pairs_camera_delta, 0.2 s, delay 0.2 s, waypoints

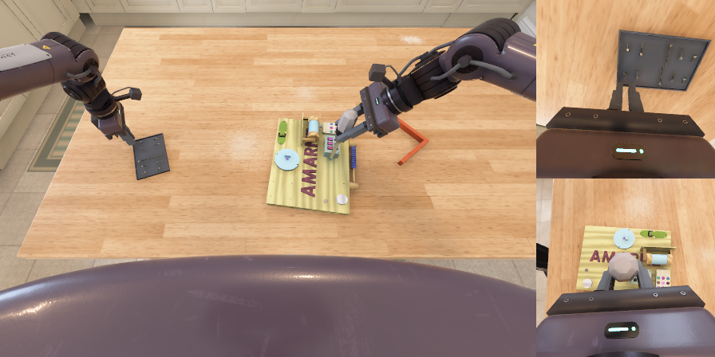R 183 -120 594, -61 34 72, 0 -91 42, 34. L -421 -121 734, 0 47 88, 34 83 -44, 10. Base. Head 0 62. Camera 630, 0 -46 -89

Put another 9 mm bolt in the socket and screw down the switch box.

R: position x=+1 y=+2 z=+3 rotation rx=+0.1 ry=+0.4 rz=-0.2 grip=-10 | L: position x=+1 y=+0 z=+0 rotation rx=+0.2 ry=+0.0 rz=-0.1 | base forward=+0 left=+0 turn_left=+0.0 | head pan=+0.0 tilt=-0.2
